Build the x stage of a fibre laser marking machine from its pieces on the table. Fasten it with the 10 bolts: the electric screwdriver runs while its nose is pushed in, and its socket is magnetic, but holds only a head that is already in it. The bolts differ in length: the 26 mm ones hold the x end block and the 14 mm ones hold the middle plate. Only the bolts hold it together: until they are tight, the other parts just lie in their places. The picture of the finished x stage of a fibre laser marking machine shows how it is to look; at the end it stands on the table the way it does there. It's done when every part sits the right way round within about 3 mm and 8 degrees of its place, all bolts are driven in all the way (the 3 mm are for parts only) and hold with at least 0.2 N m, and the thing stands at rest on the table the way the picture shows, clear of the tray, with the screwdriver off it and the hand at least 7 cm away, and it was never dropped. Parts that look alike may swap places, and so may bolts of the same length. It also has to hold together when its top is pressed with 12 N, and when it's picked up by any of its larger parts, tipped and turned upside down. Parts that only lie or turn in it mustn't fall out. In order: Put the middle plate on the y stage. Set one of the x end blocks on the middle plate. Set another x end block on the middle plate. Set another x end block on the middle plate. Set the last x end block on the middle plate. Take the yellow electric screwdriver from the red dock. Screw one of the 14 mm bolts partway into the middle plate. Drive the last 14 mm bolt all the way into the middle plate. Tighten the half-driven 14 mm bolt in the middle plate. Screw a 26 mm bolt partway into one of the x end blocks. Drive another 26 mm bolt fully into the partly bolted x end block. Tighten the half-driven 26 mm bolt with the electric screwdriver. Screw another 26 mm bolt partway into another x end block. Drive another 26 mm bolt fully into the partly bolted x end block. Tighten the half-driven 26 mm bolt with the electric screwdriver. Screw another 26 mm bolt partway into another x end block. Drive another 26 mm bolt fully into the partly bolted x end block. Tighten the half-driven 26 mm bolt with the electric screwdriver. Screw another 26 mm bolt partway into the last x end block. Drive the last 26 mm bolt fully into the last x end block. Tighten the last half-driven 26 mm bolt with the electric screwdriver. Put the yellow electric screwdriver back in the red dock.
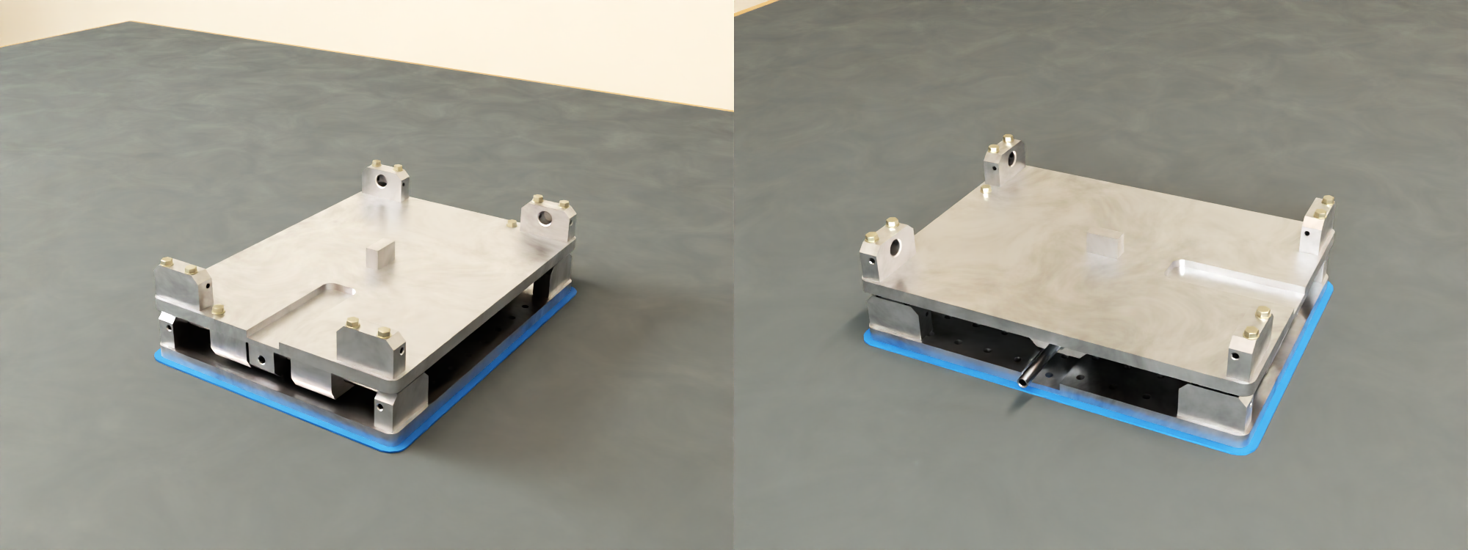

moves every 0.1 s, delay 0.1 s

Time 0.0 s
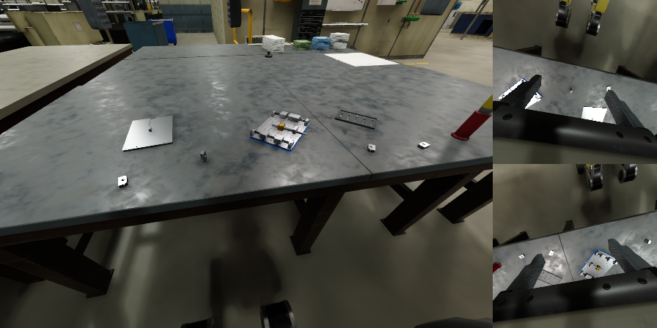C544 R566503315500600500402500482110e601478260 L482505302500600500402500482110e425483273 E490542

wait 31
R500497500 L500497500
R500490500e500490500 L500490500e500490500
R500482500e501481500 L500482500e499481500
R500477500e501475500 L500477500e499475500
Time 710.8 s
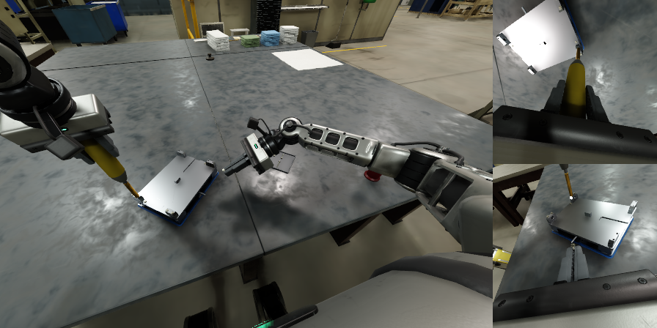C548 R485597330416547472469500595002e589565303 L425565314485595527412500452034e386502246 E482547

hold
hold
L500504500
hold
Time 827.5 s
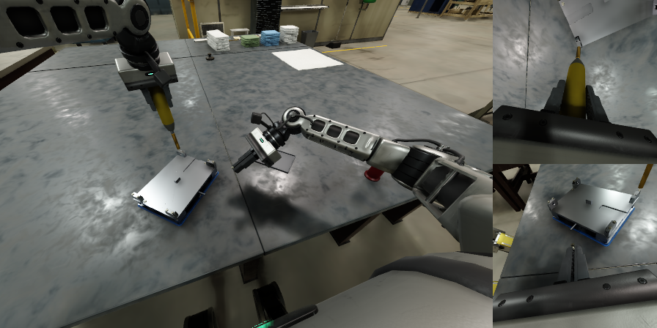C548 R488597332420552470465500594002e589567302 L441562362486595527412500453034e421508281 E482547

R491500495498503503500
hold
hold
hold
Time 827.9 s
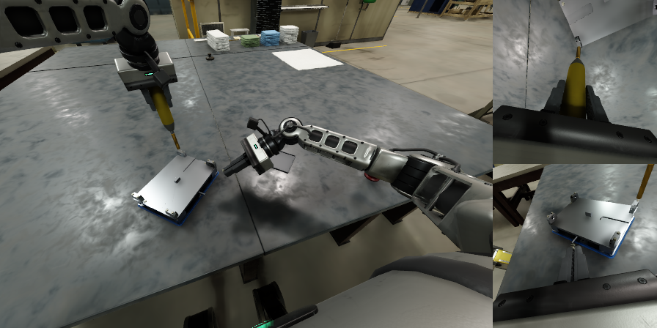C548 R485597330416547472469501595002e588569302 L441562362486595527412501453034e421508280 E482547

L500501500
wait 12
L499501499
hold
L499500499
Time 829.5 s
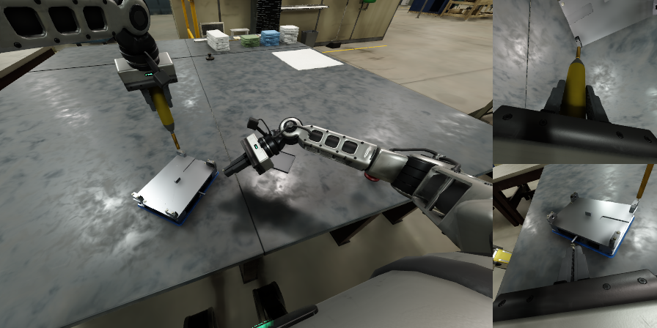C548 R485597330416547472469501595002e588569302 L441562362486595527412501453034e420508280 E482547

hold
L500500499
L500500499
hold
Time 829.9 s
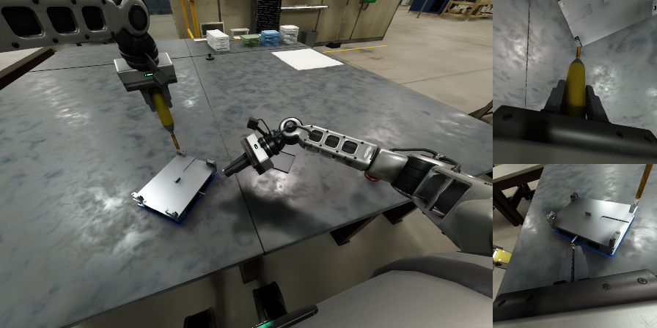C548 R485597330416547472469501595002e588569302 L441562361486595527412501453034e420507280 E482547

hold
L500500501
L501500501
L501500501
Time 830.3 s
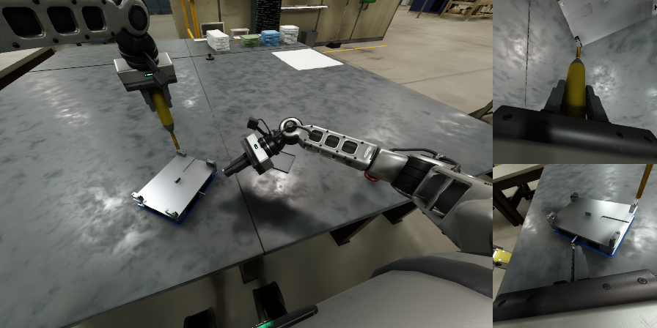C548 R485597330416547472469501595002e588569302 L441562361486595527412500453034e420508280 E482547

hold
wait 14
L500502500
L500503500
L500505500
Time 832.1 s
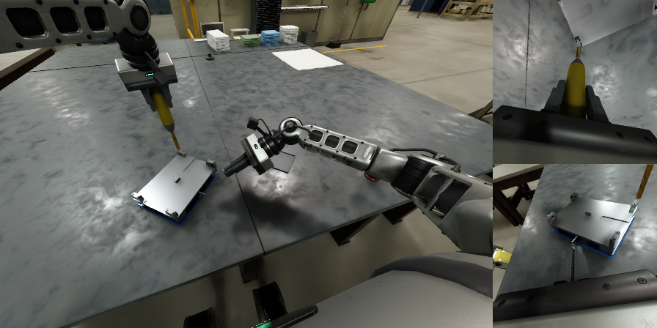C548 R485597330416547472469501595002e588569302 L441562362486595527412500453034e421508281 E482547

L500506501
L500506501
hold
hold
